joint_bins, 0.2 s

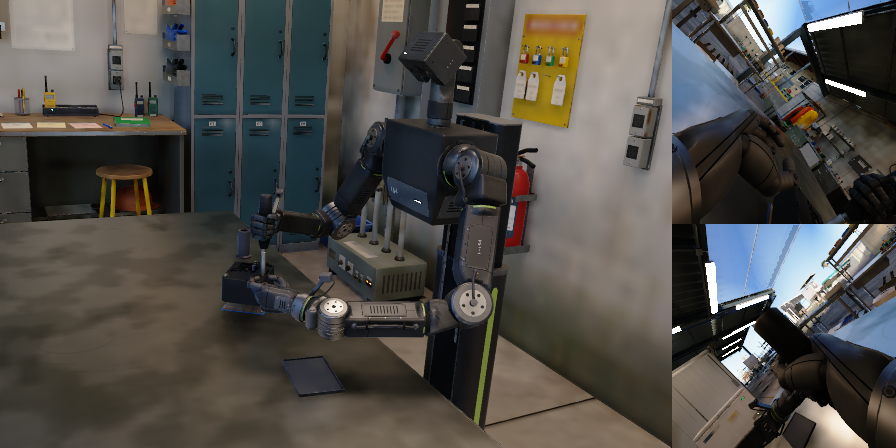R joints 10 27 -19 107 115 -42 9, 459 -42 242, -25 97 7, 96 24 16, 0, tips 30 54 85, 16 29 61, 5 27 61, -7 24 58, -18 23 57. L joints 14 28 -28 87 140 -31 -13, 535 73 158, 1 -99 15, -100 -1 -2, 9, tips 15 -24 90, 15 -55 91, 6 -37 62, -8 -34 55, -18 -33 50. Torso joints 715. Base. Camera 1021 1375 699, -43 -86 -28, -90 43 6

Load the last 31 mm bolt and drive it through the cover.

128 128 128 128 128 128 128 0 128 128 128 128 128 128 128 128 128 128 128 128 128 128 128 128 128 128 128 128 128 128 29 128 128 128 128 128 128 128 128 128 128 128 128 128 128 128 128 128 128 128
